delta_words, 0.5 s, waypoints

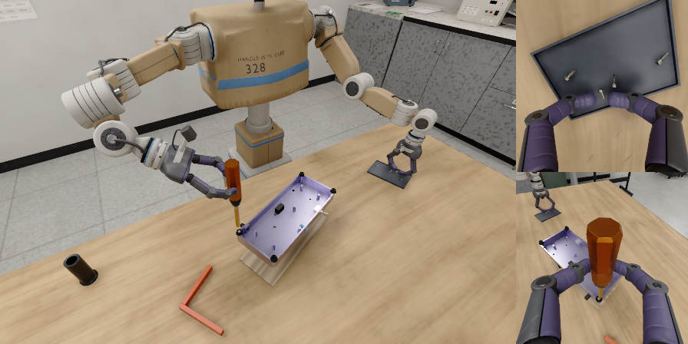R -63 390 390, 86 50 -1, -1 -1 -100, 22, tips 0 -19 145, 0 19 146. L 554 710 765, -6 100 -3, -49 0 87, 13, tips 0 15 130, 0 -14 131. Base. Camera 717, -1 68 74, 100 2 0

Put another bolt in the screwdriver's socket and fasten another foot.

R up 1 close 15t500526487i500461478 L down 6 away 1 tipaway 0 close 1t500499500i500500500
